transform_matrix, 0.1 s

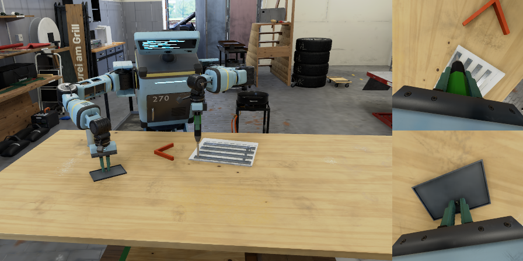R 518 -377 15, 0 0 -100, 14 -99 0, 13. L 512 61 175, 0 0 -100, -97 23 0, 33. Base. Camera 1881 -287 681, -91 23 -35, 25 97 -2
right matrix: 0.990 0.139 -0.002 0.518 0.139 -0.990 -0.001 -0.377 -0.002 0.001 -1.000 0.015; gripper: 0.013
left matrix: -0.227 -0.974 -0.004 0.512 -0.974 0.227 -0.004 0.061 0.005 0.003 -1.000 0.175; gripper: 0.033
base: 0.000 0.000 0.000

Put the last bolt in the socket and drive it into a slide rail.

right matrix: 0.990 0.139 -0.001 0.517 0.139 -0.990 -0.001 -0.377 -0.001 0.001 -1.000 0.024
left gripper: 0.000
